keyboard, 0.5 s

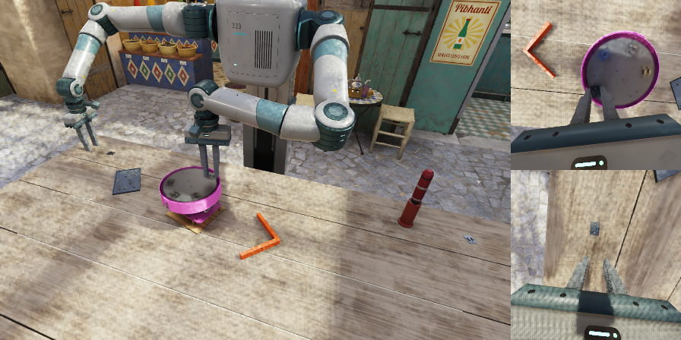R -708 663 1070, 0 100 0, -25 0 -97, 36. L -132 548 730, 0 100 0, -100 -1 8, 22. Base. Camera 698, 1 59 81, 100 -2 0

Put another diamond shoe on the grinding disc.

L> a2 f2 s13 q1 x6
